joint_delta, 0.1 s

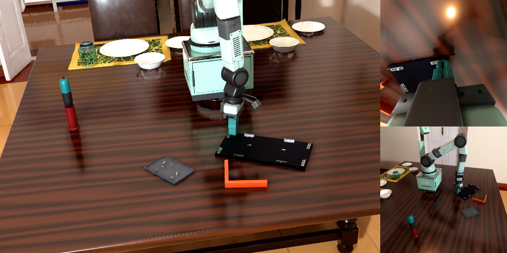R joints 1 53 7 132 70 -9 52, 317 -6 26, -2 -4 -100, -88 48 0, 6. Camera 1885 -324 947, -87 9 -49, 14 99 -6

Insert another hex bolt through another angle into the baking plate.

R502504501498497495501494
